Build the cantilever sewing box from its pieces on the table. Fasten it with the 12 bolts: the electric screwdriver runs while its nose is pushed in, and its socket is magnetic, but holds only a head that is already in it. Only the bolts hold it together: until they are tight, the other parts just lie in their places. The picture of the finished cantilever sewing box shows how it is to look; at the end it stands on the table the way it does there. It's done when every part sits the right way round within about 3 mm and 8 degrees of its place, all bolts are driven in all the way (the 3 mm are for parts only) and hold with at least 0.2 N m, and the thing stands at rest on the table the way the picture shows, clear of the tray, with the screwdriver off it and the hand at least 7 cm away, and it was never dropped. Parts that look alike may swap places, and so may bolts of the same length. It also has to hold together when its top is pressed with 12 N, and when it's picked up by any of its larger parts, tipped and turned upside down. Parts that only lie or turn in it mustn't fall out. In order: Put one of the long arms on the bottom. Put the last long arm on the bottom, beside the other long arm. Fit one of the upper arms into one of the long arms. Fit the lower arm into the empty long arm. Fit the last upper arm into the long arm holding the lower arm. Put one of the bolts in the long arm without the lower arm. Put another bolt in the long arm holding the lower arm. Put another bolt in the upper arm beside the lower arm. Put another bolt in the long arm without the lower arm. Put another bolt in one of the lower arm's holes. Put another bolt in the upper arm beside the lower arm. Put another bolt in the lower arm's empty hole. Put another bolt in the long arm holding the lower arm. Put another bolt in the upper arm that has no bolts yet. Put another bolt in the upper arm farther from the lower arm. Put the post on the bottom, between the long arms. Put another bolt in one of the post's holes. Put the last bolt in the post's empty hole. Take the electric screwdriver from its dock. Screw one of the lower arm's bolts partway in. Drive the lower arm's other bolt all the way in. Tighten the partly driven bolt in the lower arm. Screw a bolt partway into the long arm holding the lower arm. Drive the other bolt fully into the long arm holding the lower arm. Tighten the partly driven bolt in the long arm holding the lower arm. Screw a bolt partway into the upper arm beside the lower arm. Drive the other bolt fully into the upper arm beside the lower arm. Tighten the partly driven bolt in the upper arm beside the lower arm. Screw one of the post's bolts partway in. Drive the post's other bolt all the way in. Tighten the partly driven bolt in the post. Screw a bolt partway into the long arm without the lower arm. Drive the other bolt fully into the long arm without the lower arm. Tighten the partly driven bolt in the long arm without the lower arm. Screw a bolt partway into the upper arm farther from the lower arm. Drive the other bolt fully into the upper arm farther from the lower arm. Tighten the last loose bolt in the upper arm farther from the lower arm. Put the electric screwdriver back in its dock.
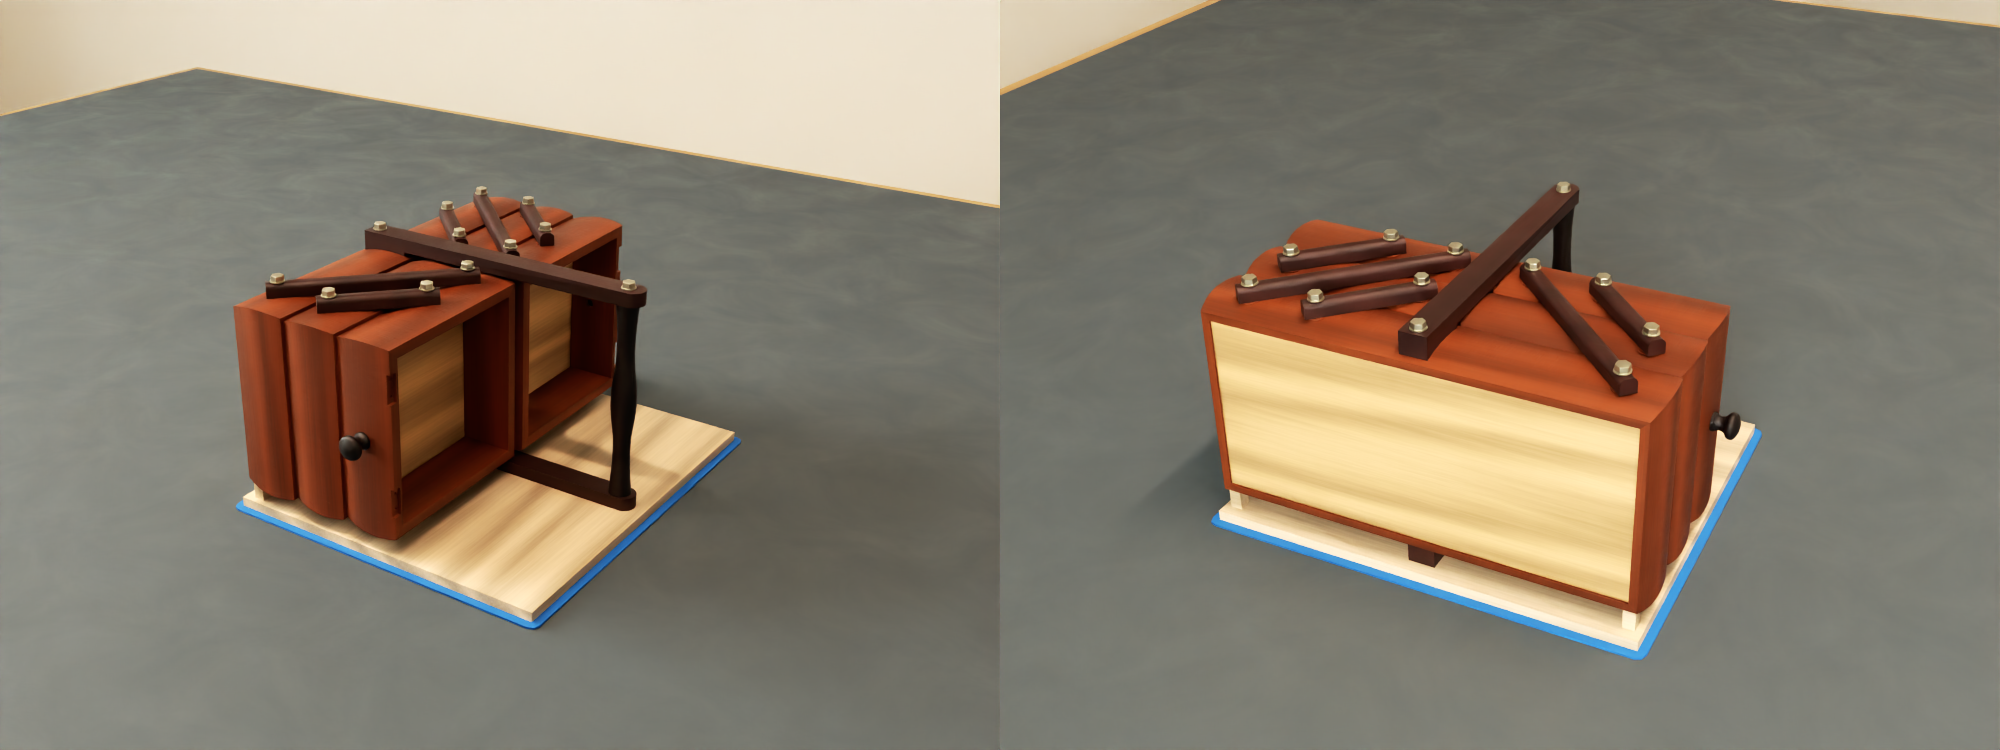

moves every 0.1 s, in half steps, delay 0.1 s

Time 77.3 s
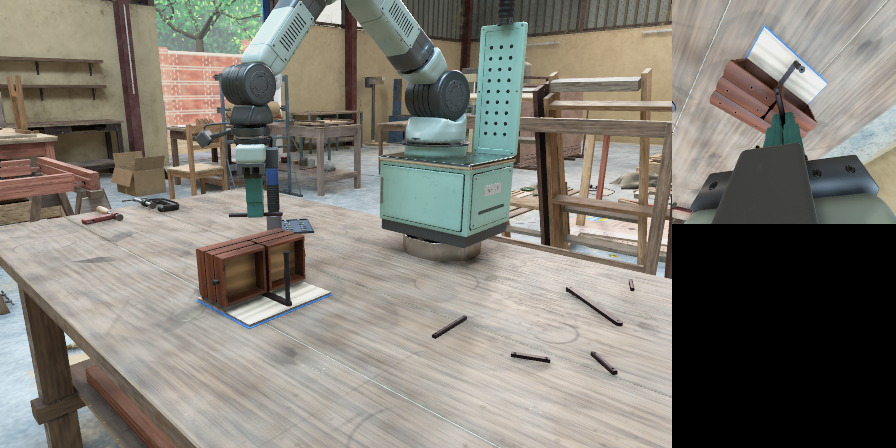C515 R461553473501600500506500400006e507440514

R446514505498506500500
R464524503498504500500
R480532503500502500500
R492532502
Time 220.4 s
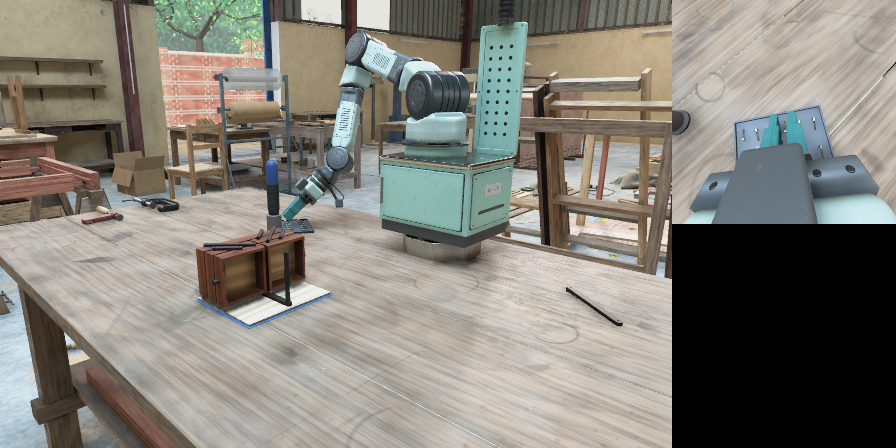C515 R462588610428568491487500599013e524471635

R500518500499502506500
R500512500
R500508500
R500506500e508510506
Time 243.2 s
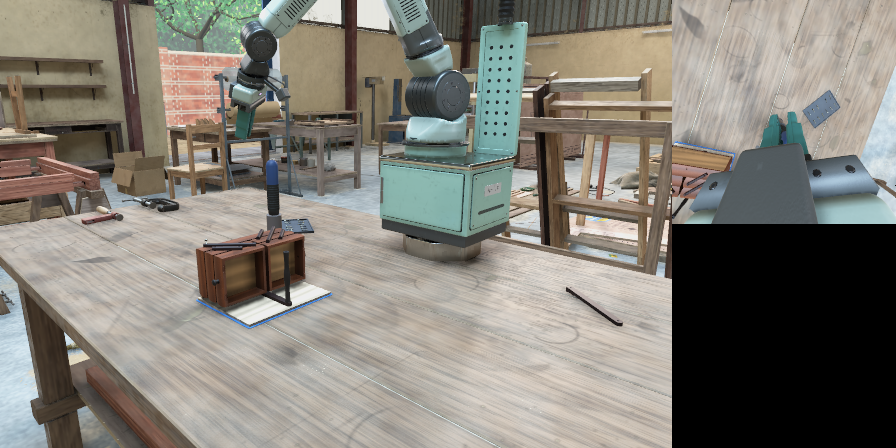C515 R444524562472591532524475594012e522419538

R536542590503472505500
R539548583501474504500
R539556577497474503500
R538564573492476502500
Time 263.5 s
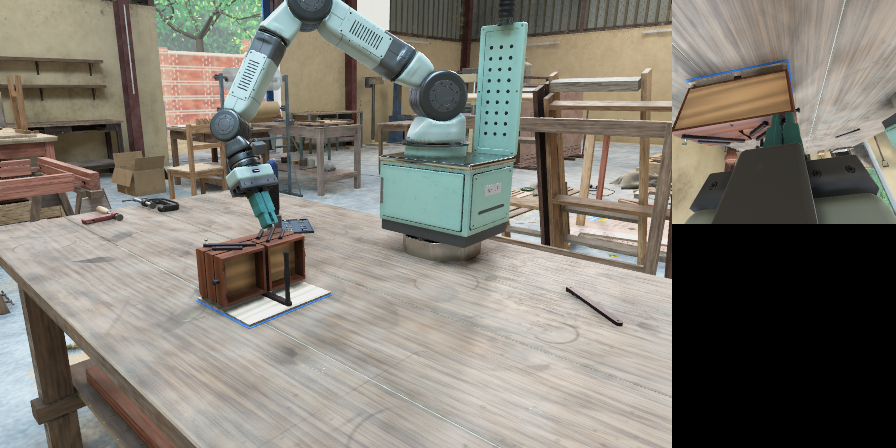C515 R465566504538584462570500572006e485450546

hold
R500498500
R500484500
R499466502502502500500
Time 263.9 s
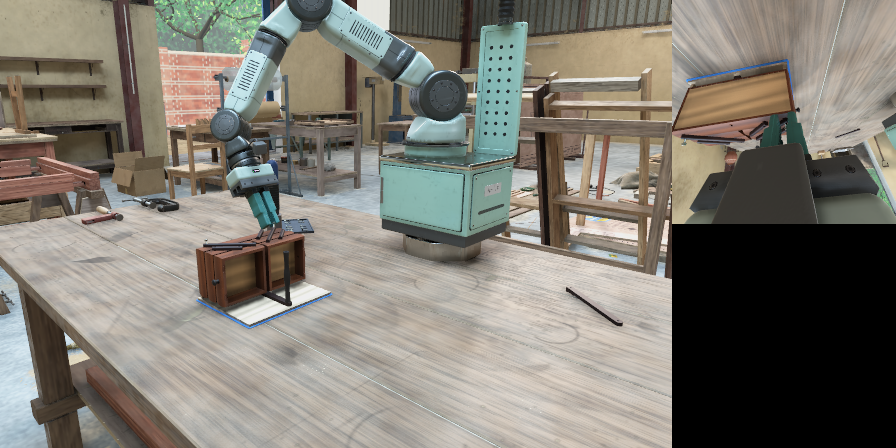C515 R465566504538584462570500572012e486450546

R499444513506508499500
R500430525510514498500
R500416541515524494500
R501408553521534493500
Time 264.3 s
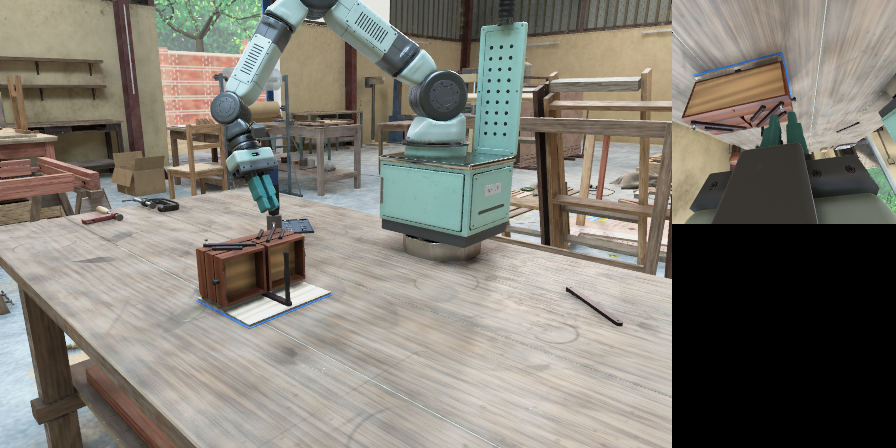C515 R465556507537585463574497568012e491442547

R501408564524540490500
R500414568524542490500
R499424574526546490500
R498432579530548489500
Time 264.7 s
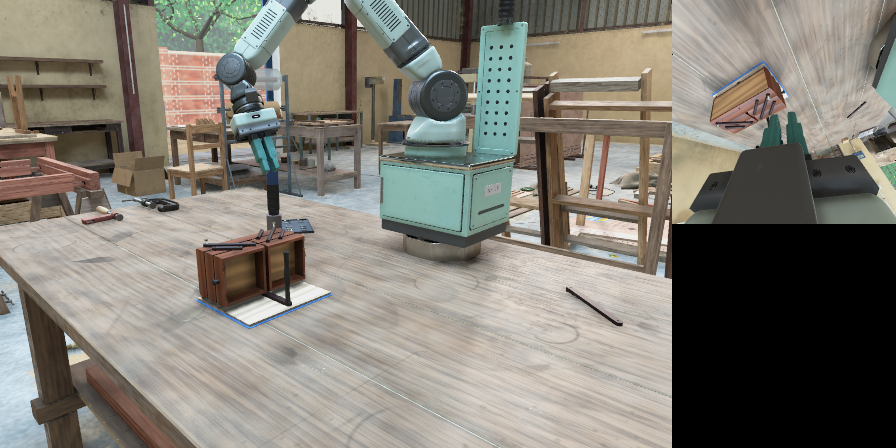C515 R465537519533589468588483544012e505429548

R499446581532550488500
R501458580530548489500
R502472584530550489500
R501484582530550489500
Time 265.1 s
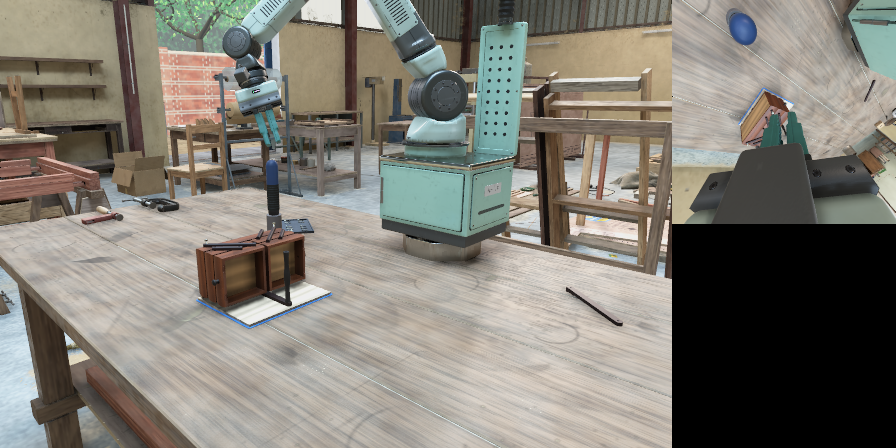C515 R465525536530592476595471505012e514422549

R501498582532550488500
R501508582533548490500
R501524582531548491500
R503538582530548489500e469520507
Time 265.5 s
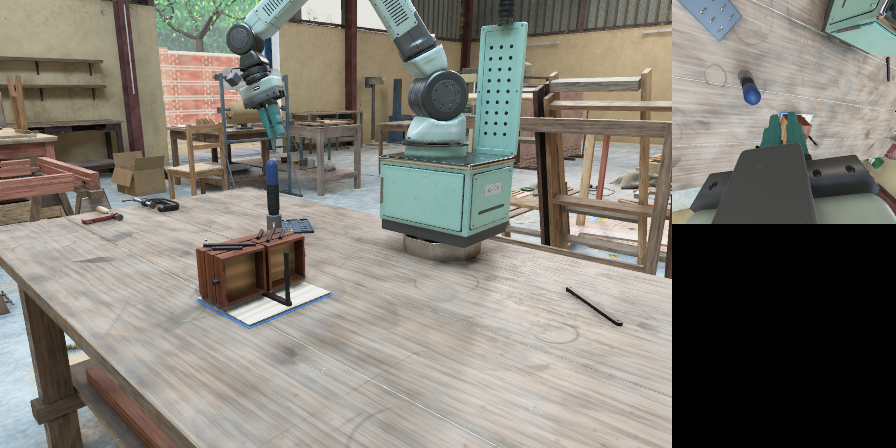C515 R465524553530594486587467464012e514422550

R503552582530548489500
R503564582531550491500
R502574578531548491500
R501582574529546491500
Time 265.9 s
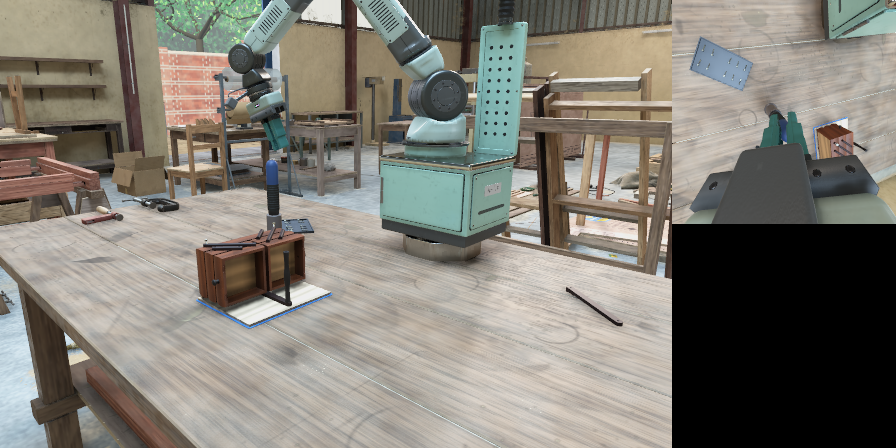C515 R466534570535594495565472429012e506428551

R499586566525540492500
R500590562523538492500
R501590557523534492500
R504588550519530493500
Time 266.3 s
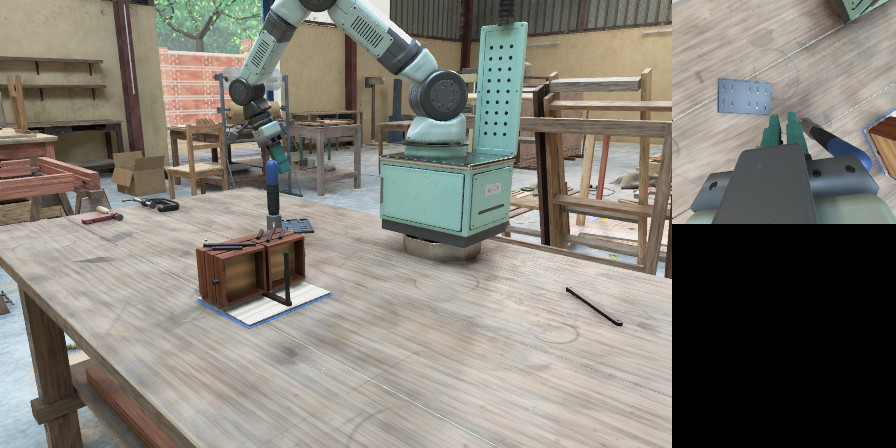C515 R466552585540592500538484409012e491442551

R502580543517526496500
R502572534514522497500
R503566530512518497500
R502558524510516498500
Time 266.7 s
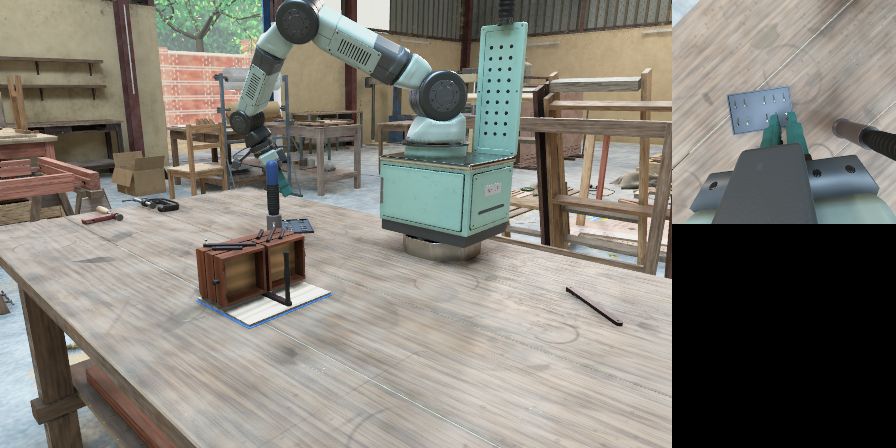C515 R467569594545589503518495402012e481457554

R502554516508510498500e480544513
R500548510504506499500
R501540504
R500530500
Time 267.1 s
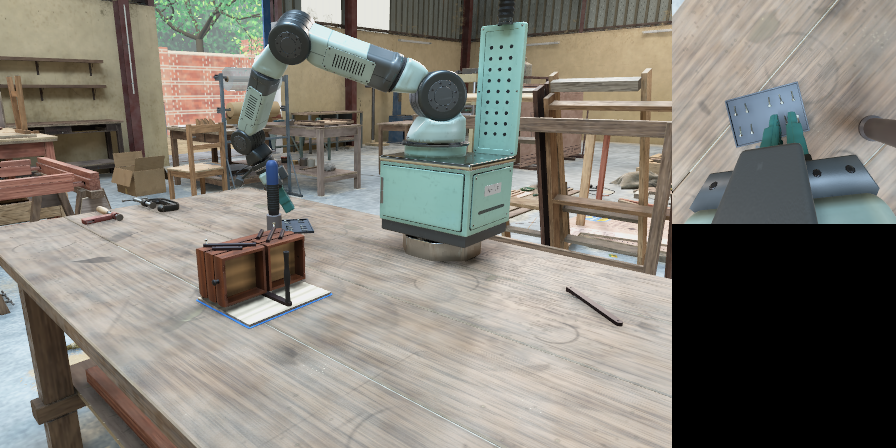C515 R467581598547588504509500400012e476467556

R500522500
R500514500
R500506500
hold
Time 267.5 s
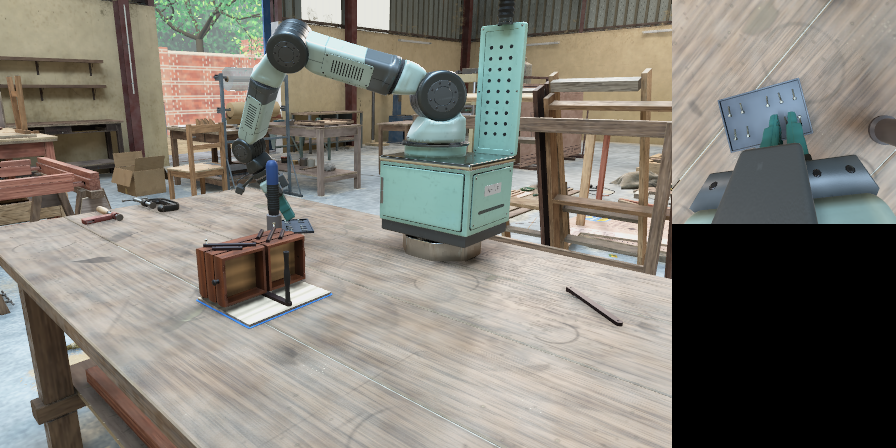C515 R467586598547588504509499400012e475471557

hold
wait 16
R500502500502498493500
R500504500503496487500
R502506500503492479500
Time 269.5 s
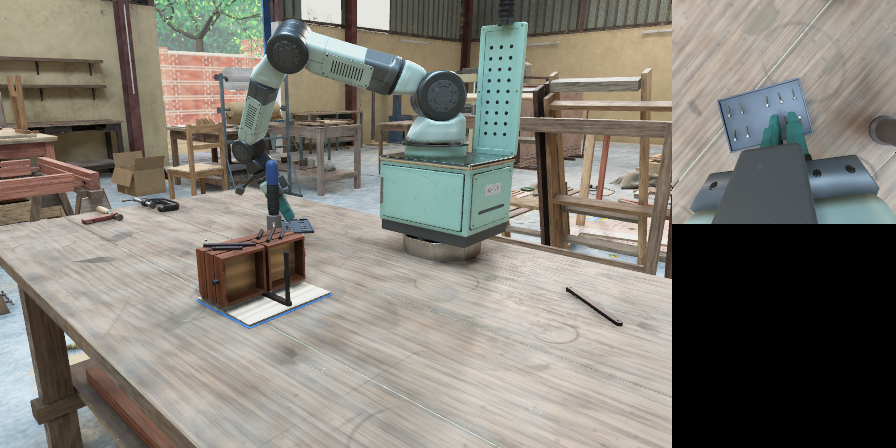C515 R467586599548588505510500400012e474472557

R502508500505490470500
R502508500505490470500
R502508501505490470500
R502506501504492474500
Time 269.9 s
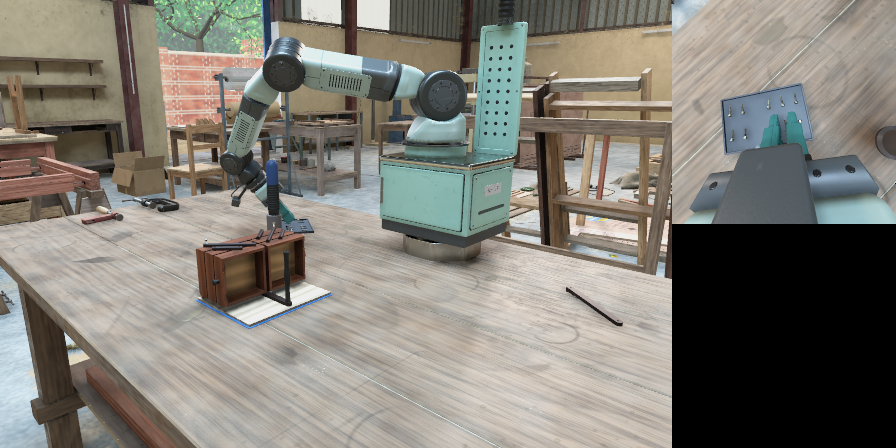C515 R468588598563577511516500401012e472483554

R502510500503492479500
R500514500503494485500
R500518500502496491500
R500514500501500496500
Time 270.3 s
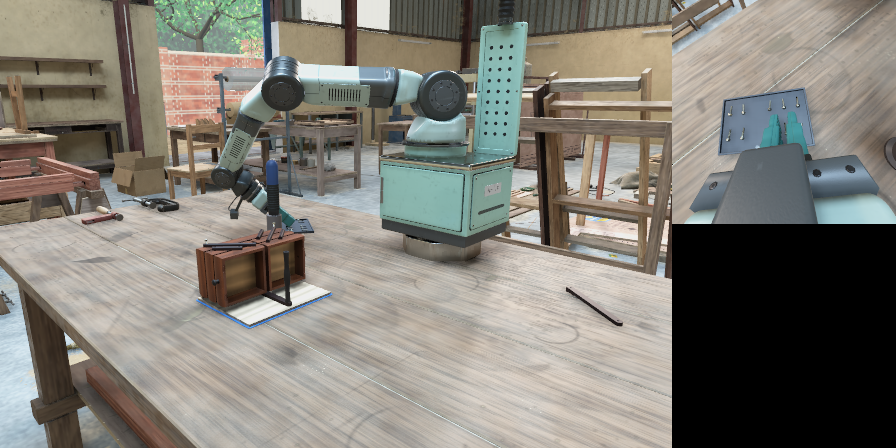C515 R468590598574566516522500402012e470494553

R500510500
R500508500
R500506500
hold
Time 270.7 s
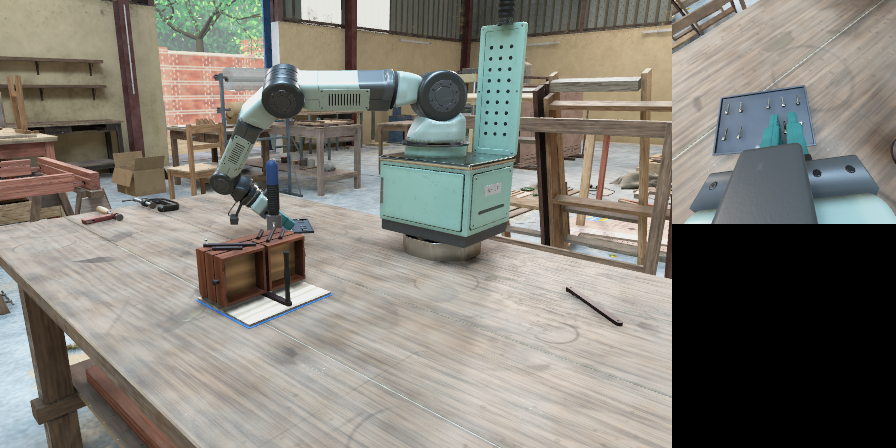C515 R468592599575564516522500402012e470497553

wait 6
R500502500
R500500500
R498498499
hold
hold
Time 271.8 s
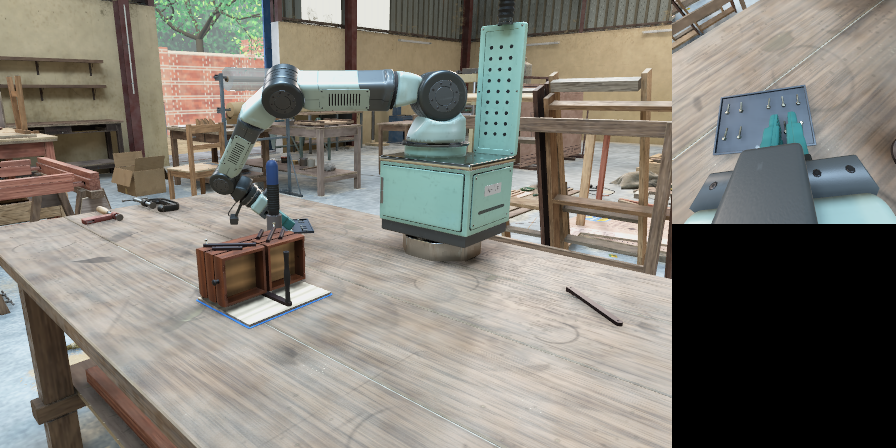C515 R468592598575564516522500402012e470497553

R498502500
R498502500500500500496
R500502500
R502502500500500500497
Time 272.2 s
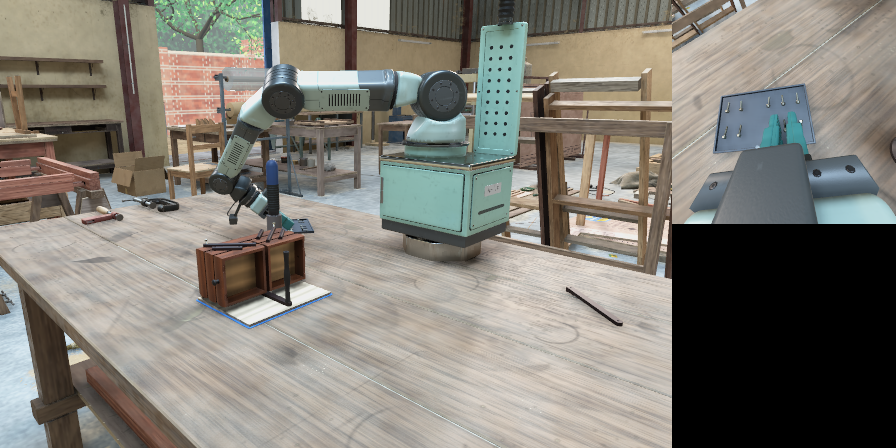C515 R467592598575564516522500402008e470497553

hold
hold
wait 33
R500498500
R500486500
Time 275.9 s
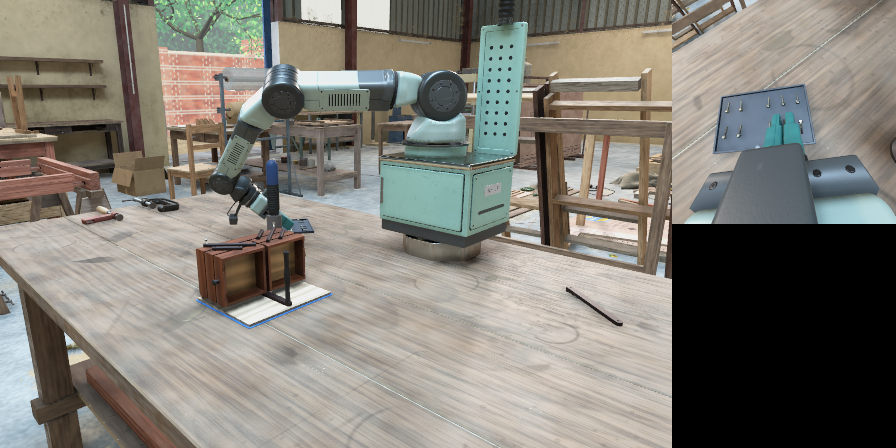C515 R467592598575564516522500402007e470497553

R498468499498498500500
R485448496495494503500
R469436489491490504500
R445434478483484508500
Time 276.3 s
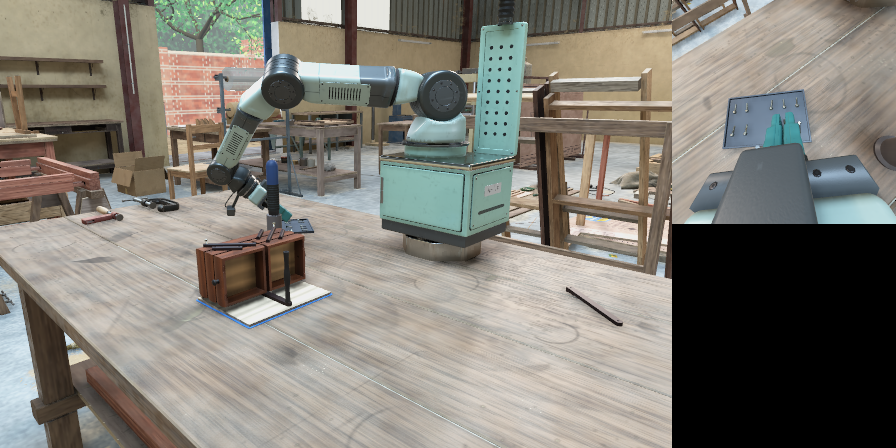C515 R465584598573566517524498403006e470491552

R428434466476478512500
R426438450470470513500
R437448435466466514500
R449454418463462517500
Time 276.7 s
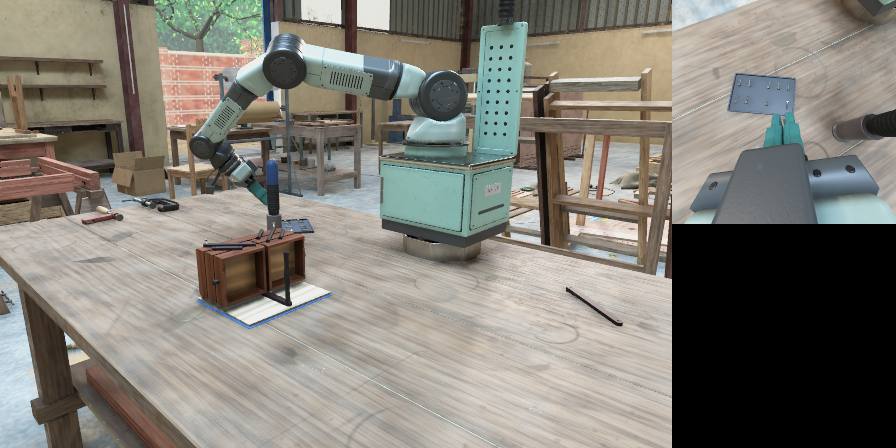C515 R451571589564575517542483411006e472480550

R468464409461462518500e527424483
R481470397462462520500
R491474395460462520500
R499476393459462518500
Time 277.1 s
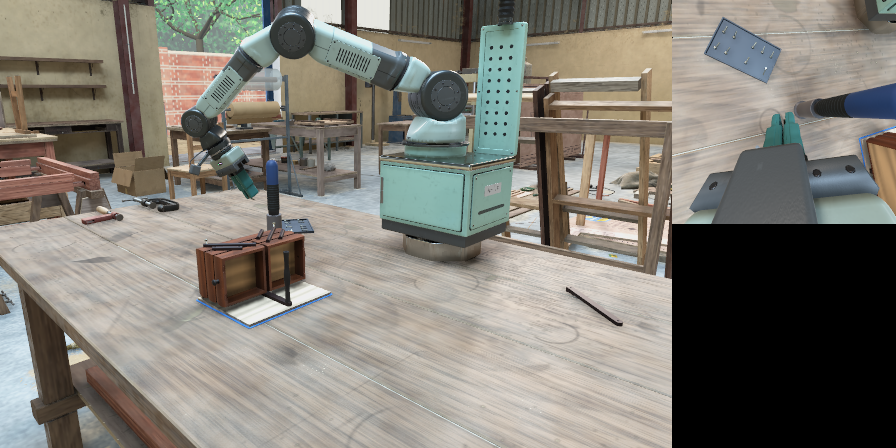C515 R445563569549586510568469433007e478465546

R503478394459462518500
R507480391460460520500
R511482392460460520500
R514484398461462518500
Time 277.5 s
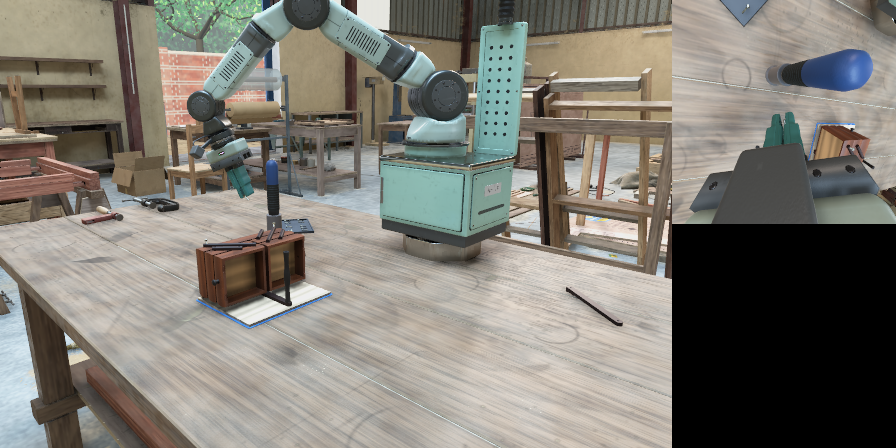C515 R446559547535593496587465466007e485451544

R517486401461462518500
R520486403459462518500
R523484408461462518500
R525486418463466517500e513480530
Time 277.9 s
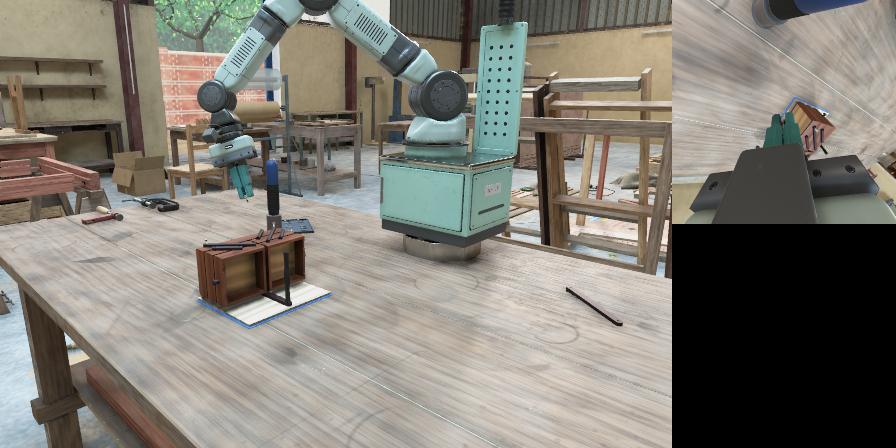C515 R450556526527594478596473501006e491443546

R526488420465466517500
R524492430466470514500
R522494439470472513500
R522500447474474512500
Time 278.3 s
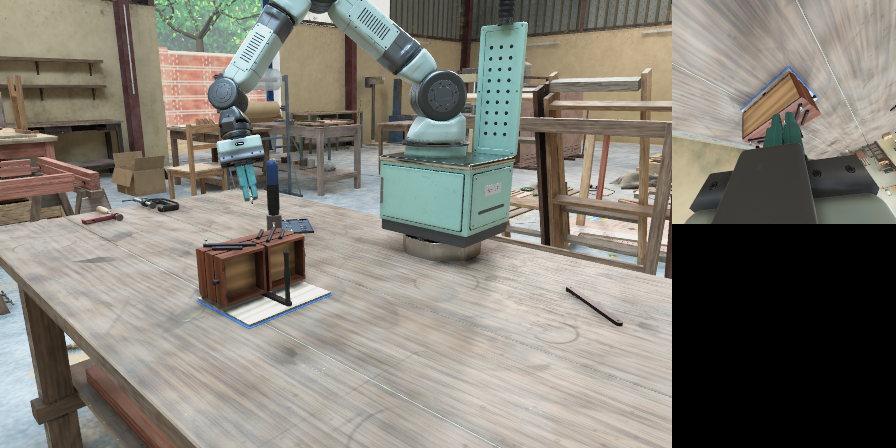C515 R455553510523589461595488529007e493440551

R520508456478480510500
R515522470485486506500
R508532484491492504500
R504532493
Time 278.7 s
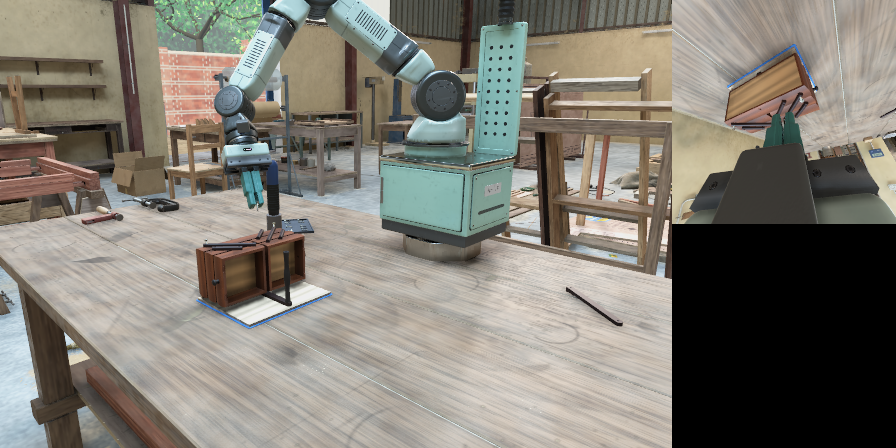C515 R459556502523585453590499543007e491442554

R502528500
R500520500
R500514500
hold
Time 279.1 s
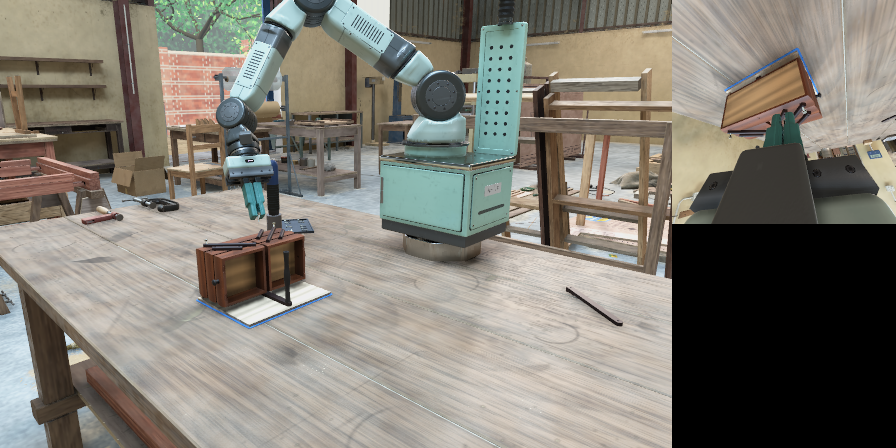C515 R459561501523585452590500543006e488446555

hold
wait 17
R501502498
R502504493
R506504490
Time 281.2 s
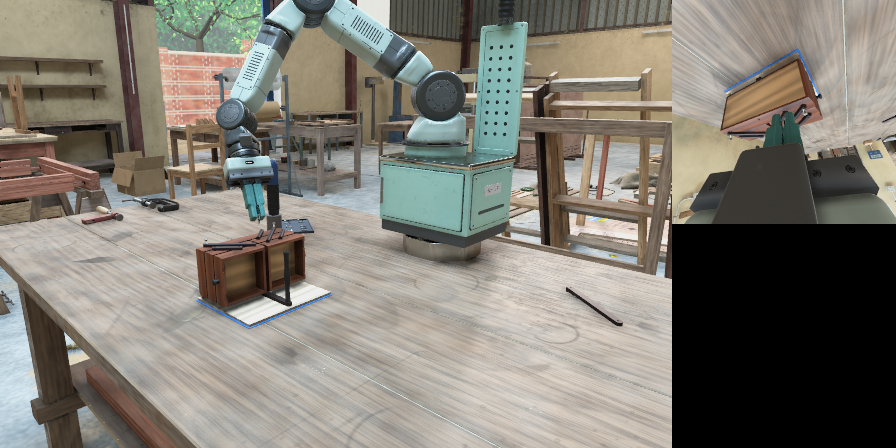C515 R459562501523585452590500543007e487447555

R506504490
R506506490
R506508492
R503508495
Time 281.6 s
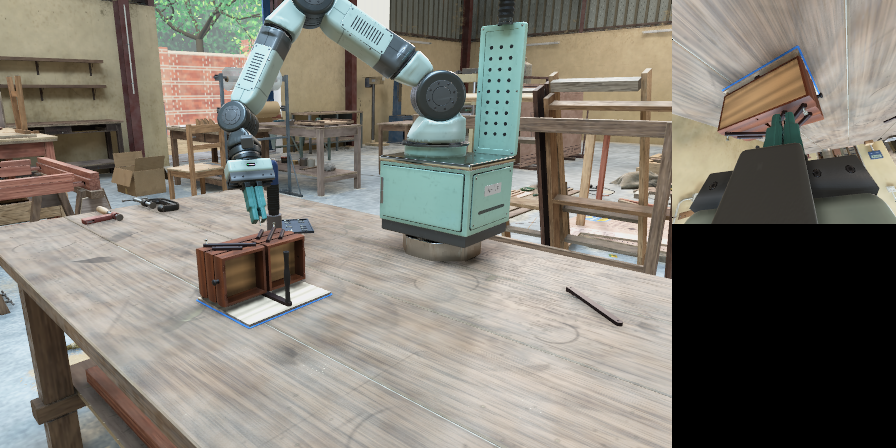C515 R460563499523585452590500543007e487447554

hold
R500504500
hold
R500504500
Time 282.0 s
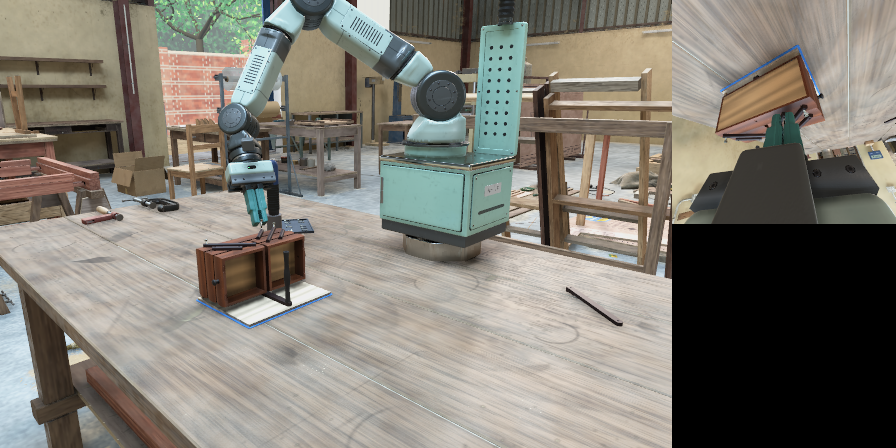C515 R461564499523585452590500543007e486448554

hold
R500502500
hold
R500502500
R500504500
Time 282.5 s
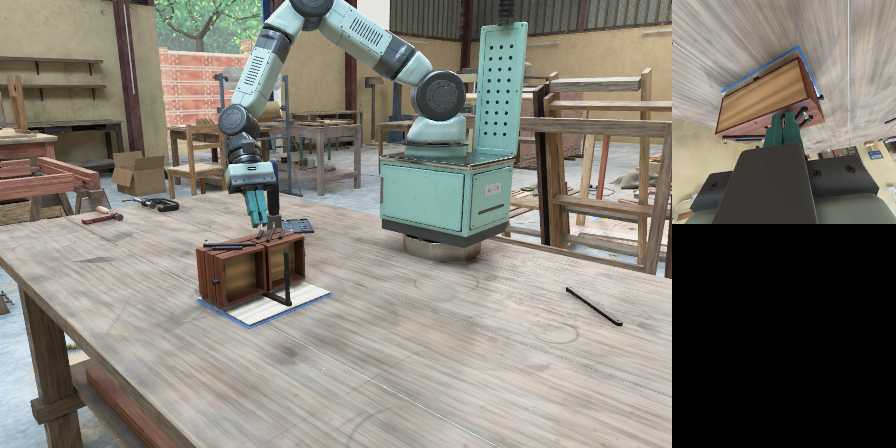C515 R461565499523585452590500543007e486448554

R500500500
hold
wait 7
R500498500
R498496500
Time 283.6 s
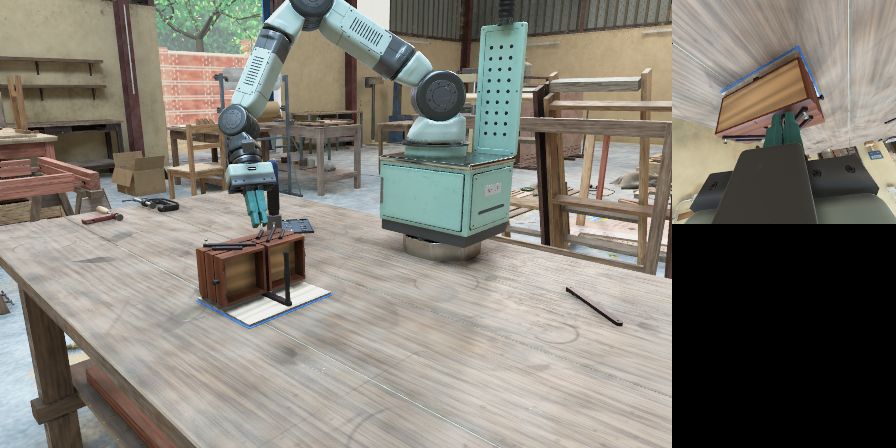C515 R461565499523585452590500543007e486448554

hold
hold
R500502500
hold
R500502500
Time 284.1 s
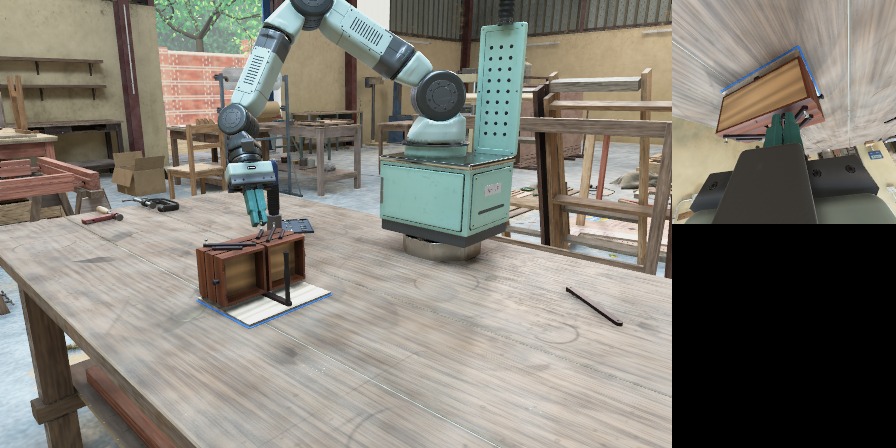C515 R461564499523585452590500543007e486448554

R500502500
hold
R500502500
R500502500
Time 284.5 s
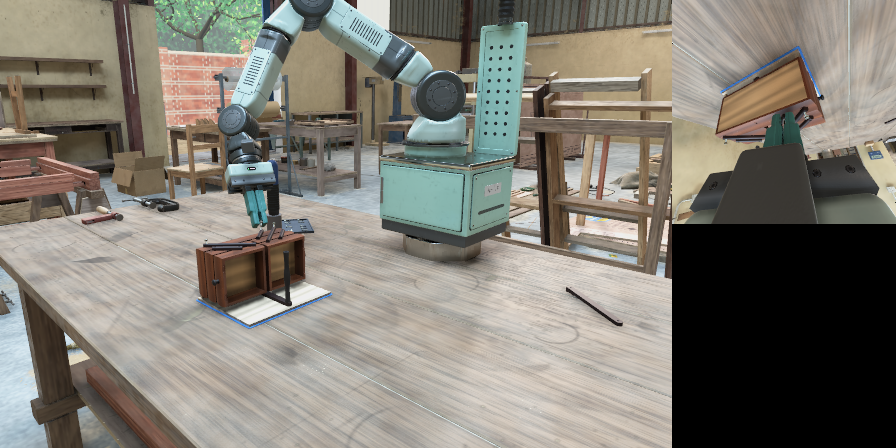C515 R461565499523585452590500543007e486448554

R500504500
R500506500
R500506500
R500506500
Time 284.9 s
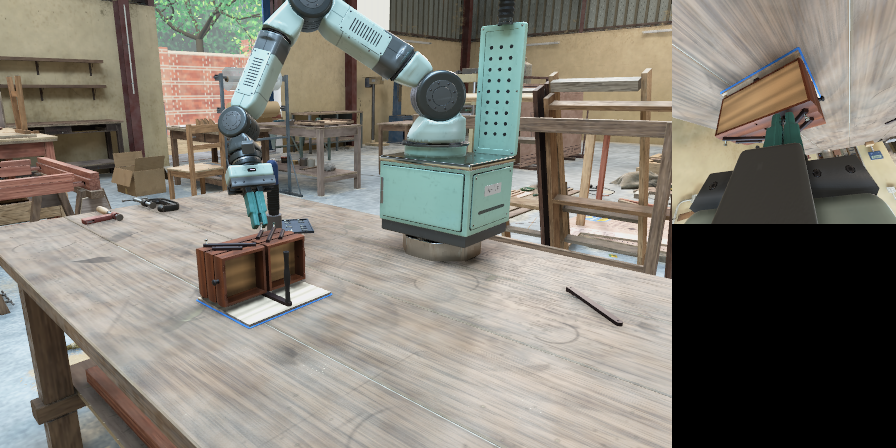C515 R461566499523585452590500543007e486449554

hold
hold
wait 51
R500500500500500500506
hold
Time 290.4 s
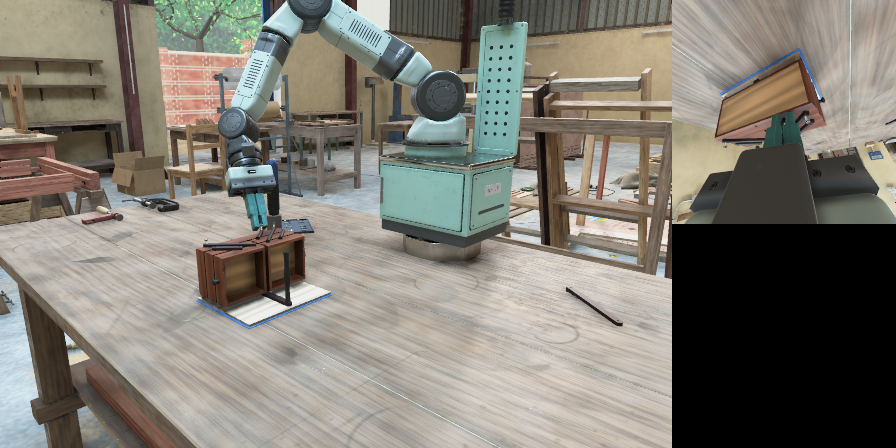C515 R461566499523585452590500543007e485450554

hold
hold
R500496500
R500484500
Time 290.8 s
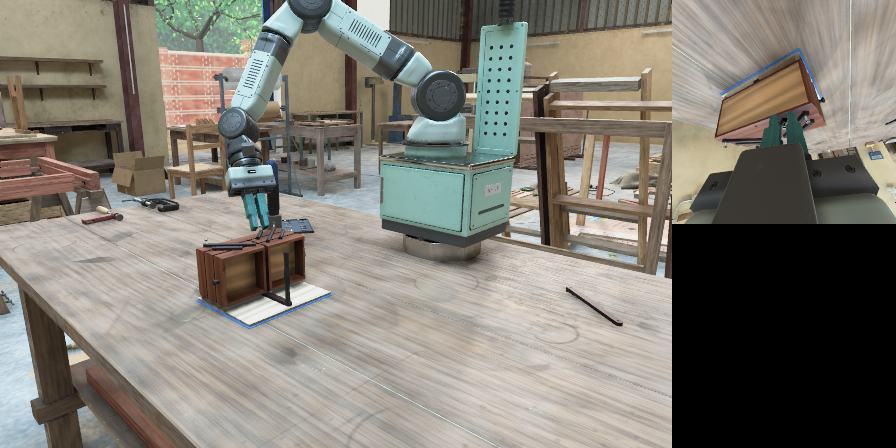C515 R461566499523585452590500543013e485450554

R498472507501502498500
R493468524507512494500
R490474546514524490500
R485486567522536489500
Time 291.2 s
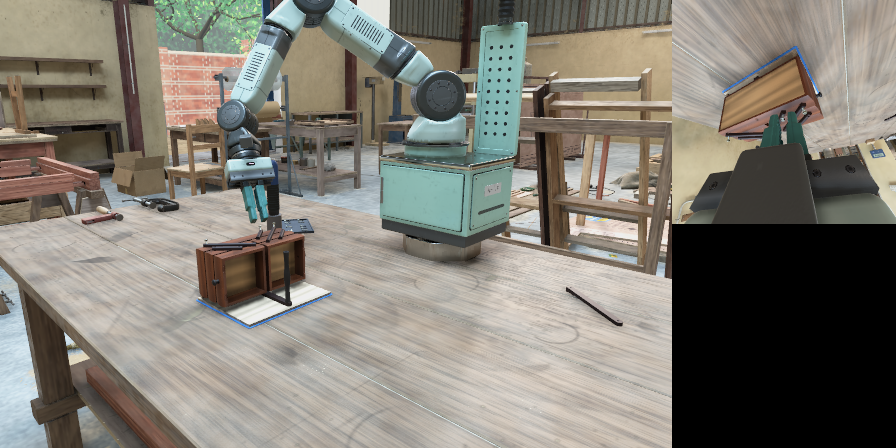C515 R460562501523585453592497540013e488446553

R481496583525544486500
R477500592527546483500
R475500592527546483500
R472500597529548483500
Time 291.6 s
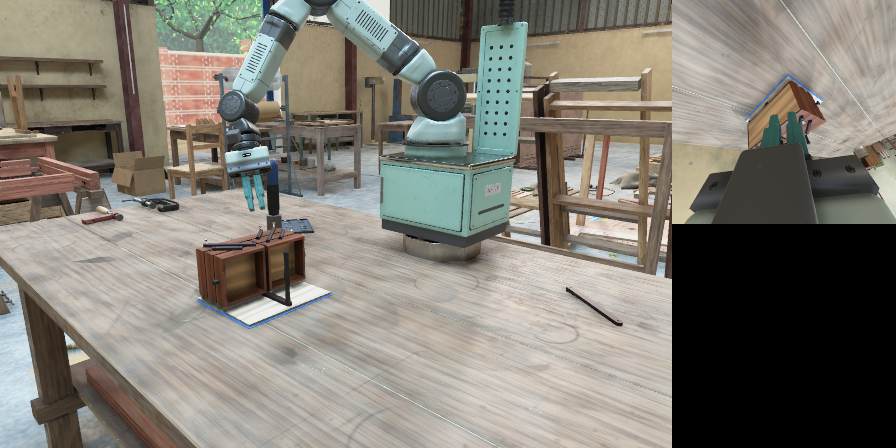C515 R456560517519590462598483510013e492441552

R472500595527546483500
R469500602529546483500
R471500602529546483500
R472500606529548483500
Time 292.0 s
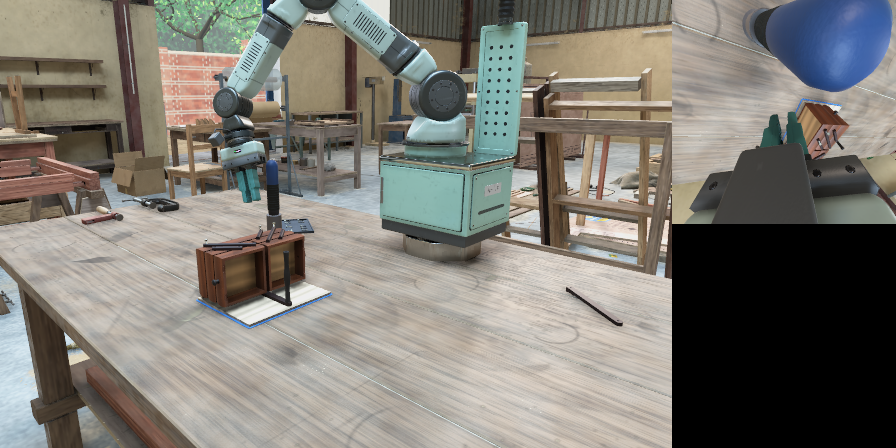C515 R450560538520594473592473473013e491442551

R477502608529548483500e480528509
R483504607527546483500
R489508610527546483500
R498512612529546483500
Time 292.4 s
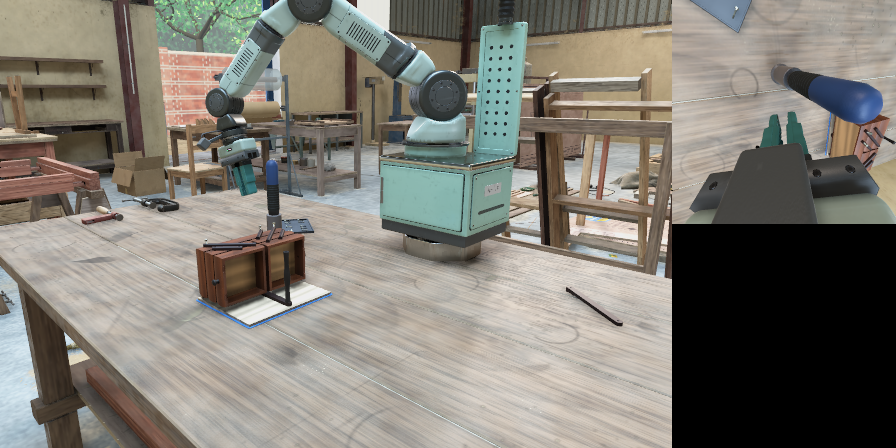C515 R445560560525596485573471438013e487447552

R510518609529546483500
R523524604527546483500
R536530596527546483500
R544534582525542486500
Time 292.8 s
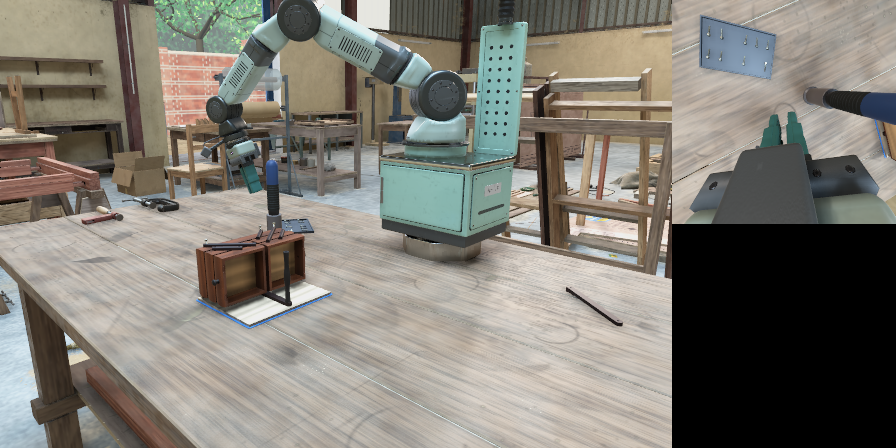C515 R447564583533594494544479413013e481456555

R551538568523536486500
R554538553520532489500
R552538543518528489500
R548538536514524490500
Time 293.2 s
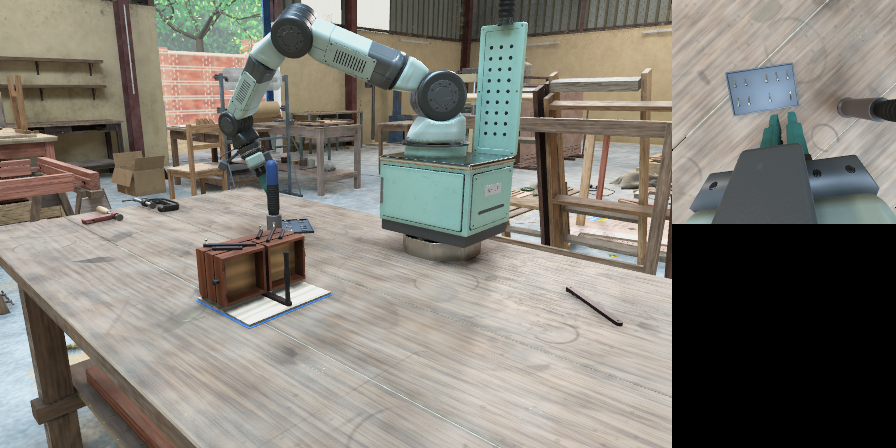C515 R457571598542591498516491402013e478463557

R540538527511518493500
R527538516507512496500
R516538508505506497500
R507534502
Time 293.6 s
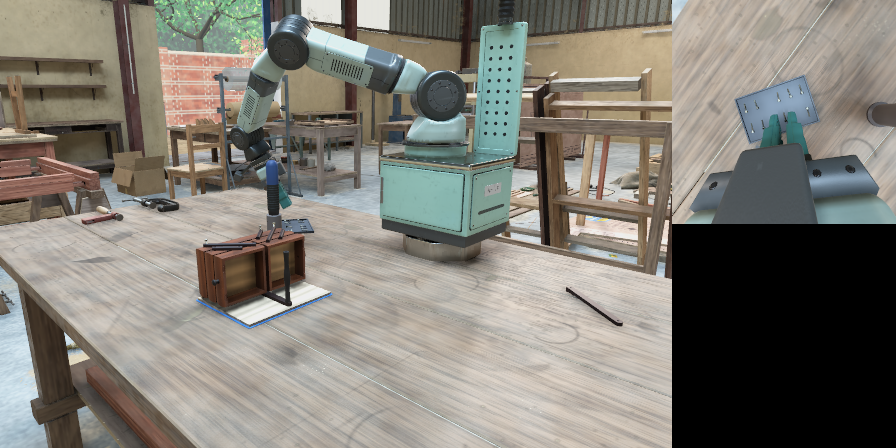C515 R465579604546589499501499400013e475470559

R502528500500500500500
R500520500
R498514500
hold
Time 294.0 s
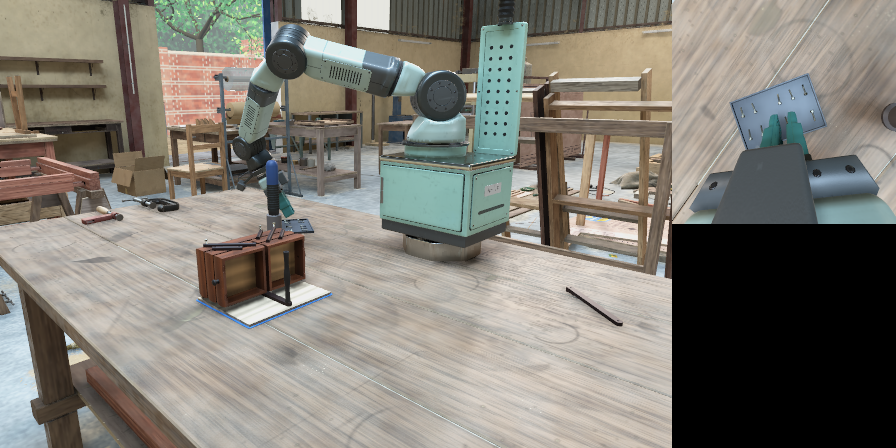C515 R466585604547588500500500400013e474474559

hold
hold
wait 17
R500502500501498494500
R500504500503496485500
